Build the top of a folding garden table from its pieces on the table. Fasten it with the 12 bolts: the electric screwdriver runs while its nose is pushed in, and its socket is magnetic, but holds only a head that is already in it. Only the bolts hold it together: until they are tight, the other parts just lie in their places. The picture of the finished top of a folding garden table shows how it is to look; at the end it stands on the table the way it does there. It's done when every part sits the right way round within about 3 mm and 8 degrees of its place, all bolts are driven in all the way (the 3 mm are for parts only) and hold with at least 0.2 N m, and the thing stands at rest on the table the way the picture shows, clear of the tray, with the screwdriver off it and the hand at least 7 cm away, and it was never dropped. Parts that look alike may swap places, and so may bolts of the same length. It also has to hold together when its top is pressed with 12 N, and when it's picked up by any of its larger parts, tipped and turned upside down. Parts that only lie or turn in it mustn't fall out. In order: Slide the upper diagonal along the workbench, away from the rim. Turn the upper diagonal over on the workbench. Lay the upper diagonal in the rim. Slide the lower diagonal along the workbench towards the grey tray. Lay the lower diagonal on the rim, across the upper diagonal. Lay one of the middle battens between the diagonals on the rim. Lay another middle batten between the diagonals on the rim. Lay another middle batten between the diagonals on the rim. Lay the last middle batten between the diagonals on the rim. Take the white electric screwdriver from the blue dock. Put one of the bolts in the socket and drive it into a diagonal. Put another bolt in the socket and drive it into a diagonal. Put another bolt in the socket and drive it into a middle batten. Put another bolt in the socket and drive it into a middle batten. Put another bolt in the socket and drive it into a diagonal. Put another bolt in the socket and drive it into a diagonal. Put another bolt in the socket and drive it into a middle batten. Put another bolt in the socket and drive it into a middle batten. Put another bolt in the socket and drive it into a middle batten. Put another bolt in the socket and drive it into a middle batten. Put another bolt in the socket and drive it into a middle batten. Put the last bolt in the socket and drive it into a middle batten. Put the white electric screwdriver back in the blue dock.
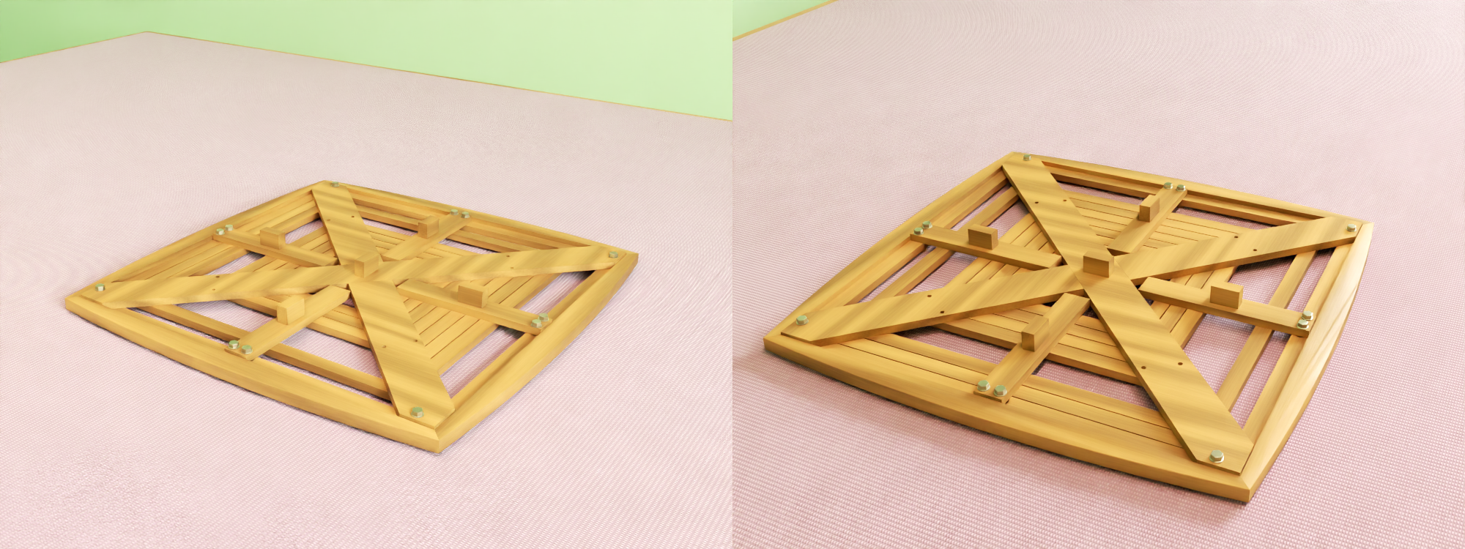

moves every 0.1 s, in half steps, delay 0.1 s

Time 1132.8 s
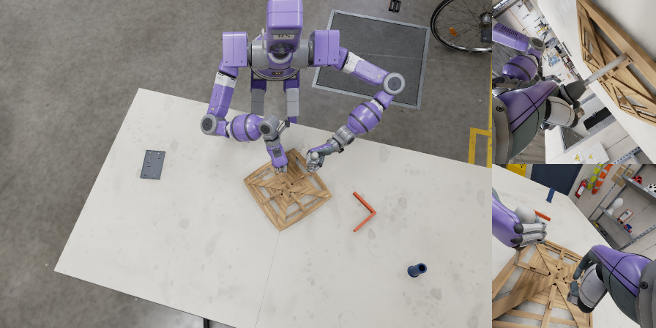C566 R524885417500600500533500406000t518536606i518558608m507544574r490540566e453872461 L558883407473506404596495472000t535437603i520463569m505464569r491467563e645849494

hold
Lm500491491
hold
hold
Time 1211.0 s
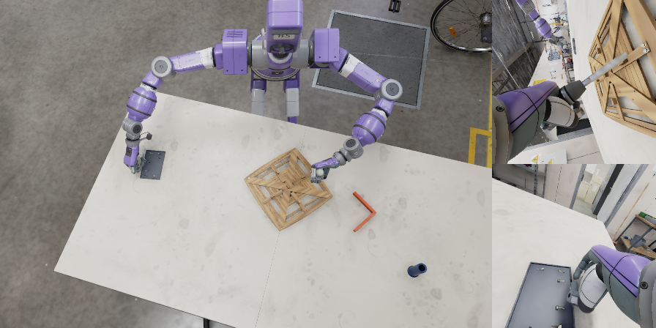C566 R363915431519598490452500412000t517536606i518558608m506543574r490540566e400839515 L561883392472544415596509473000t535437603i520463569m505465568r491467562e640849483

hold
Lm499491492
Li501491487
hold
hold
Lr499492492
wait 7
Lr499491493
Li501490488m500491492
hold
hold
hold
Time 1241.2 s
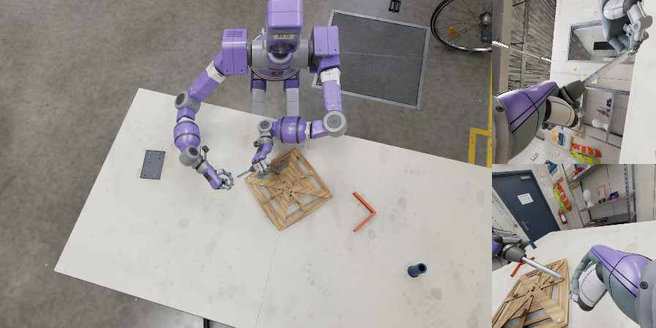C566 R474891403581557513515500401000t518541605i519554607m507544567r490541560e421876494 L510867396535532412562562548000t535437603i520463569m505464568r491467562e582846445

R512510503498488504500m500500502 L520504532501532483500e565470507
R526504506497480505500m500500502 L520504532500534482500
R537504506499476506500m500500502 L522504533499534484500
R541504506498474508500 L522502533499532484500e566466520
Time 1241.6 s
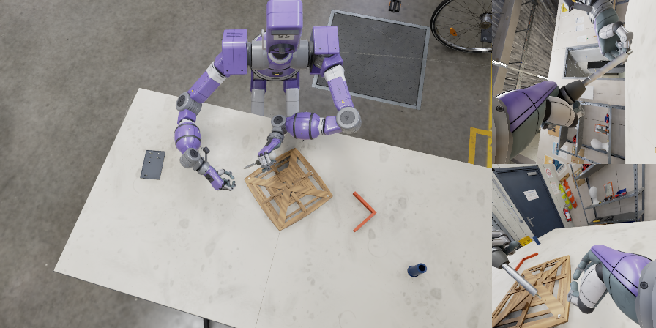C566 R477893404578559520526499403000t518536606i518557608m507543571r490540566e424876489 L514867403517528406579553530000t535437603i520463569m505464568r491467562e599840448

R543506507497472507500m500500502 L522502533497532483500
R540504508497472507500 L522502533495534482500
R542506509497474507500m499501501 L524506534494534484500e563470530
R543502507495474506500 L524504534494534484500
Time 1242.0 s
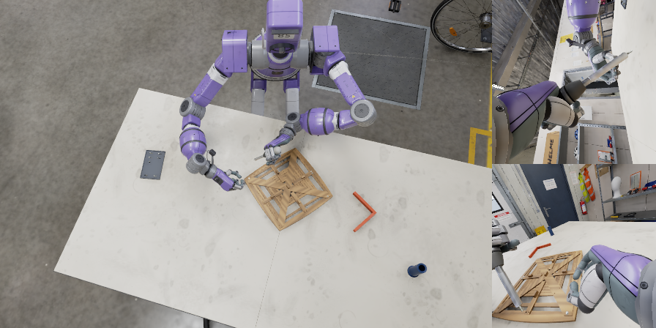C566 R485894406569564534544499410000t518536606i518558608m507542573r490540566e429876482 L518867410497524403590543508000t535437603i520463569m505464568r491467562e612833453

R542502509495472506500m500501501 L522502533494534484500
R540502508495472506500 L523502531493534486500e566490547
R540504510497474507500 L525502532493534488500e567502554
R541504511495474506500 L524504529491534487500m501492492
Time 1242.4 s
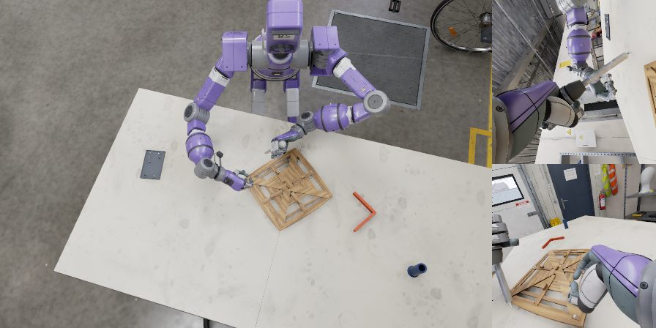C566 R493895408559568544561499421000t518536606i518558608m507543574r490540566e434876476 L522868417476520405593533483000t535437603i520463569m505464568r491467562e625831462

R542500509495472506500 L523502531489534486500e557512558
R542506509495472506500 L523504531488534488500
R542502509493474506500 L524502529488534488500
R543504512493474506500 L523504526488534488500
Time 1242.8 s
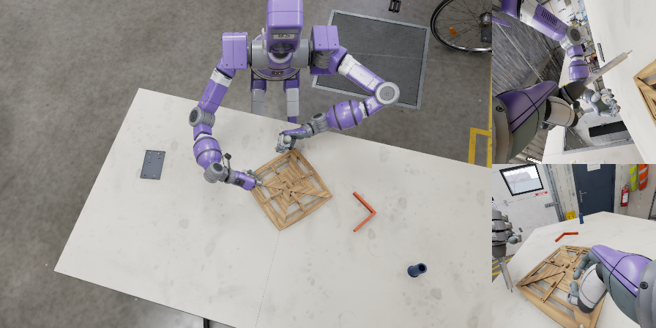C566 R502896411546572552575499434000t518536606i518558608m507543574r490540566e441874469 L526868424455515412588522459000t535437603i520463569m506464568r491467562e636833474

R541504511493474506500 L522506524487532490500m500492492
R541504511494474504500 L521506526487532490500r500492493
R543506512494472504500 L519506529485534490500m499492492
R543504512494472504500 L519504529484536492500e498458499
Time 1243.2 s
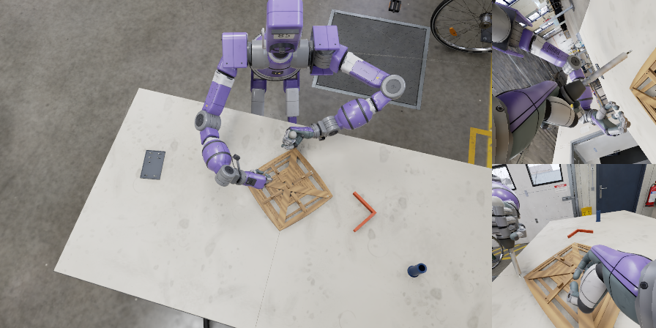C566 R510897413534576556586499450000t518536606i518558608m507543574r490540566e448872464 L530869430437510423578510438000t535437603i520463569m506464568r491467562e639828478

R546504511493472506500 L519506529486536493500
R546504511493474506500 L518508526486534493500e495474496
R542502509492474503500 L516516523489528495500
R537504511493476501500 L512526517493520497500
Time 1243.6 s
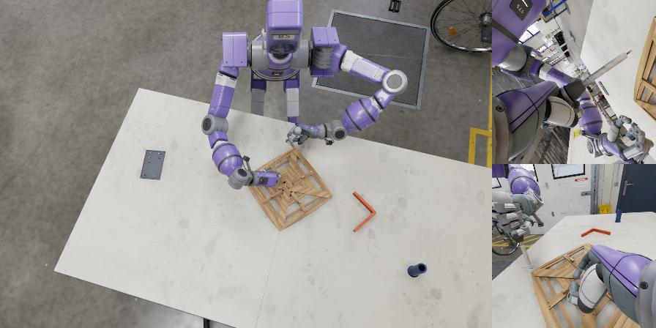C566 R518898415521579557594500465000t518536606i518558608m507543574r490540566e455871460 L533870436423506437563499422000t535437603i520463569m505464568r491467562e639824478

R530502507495480502500 L506532510i500491488r499492493
R522502506496486503500 L501532503499504497500
R512500503497492501500 L498520499
hold
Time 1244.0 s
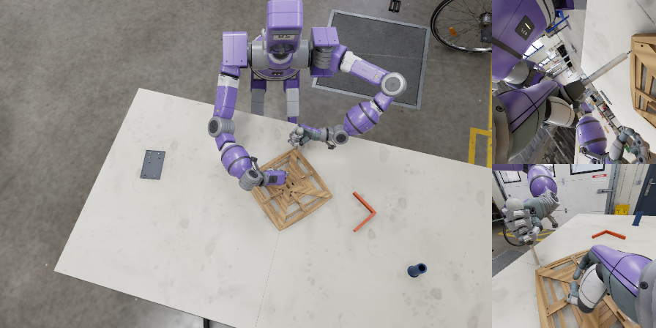C566 R524899417511582556598500480000t518536606i518558608m507543574r490540566e462869457 L534877439417505444556495417000t535436603i519463569m505464568r491467562e637825475

R500500500 Li501491488
L500498500501500498500
hold
Lm500491492
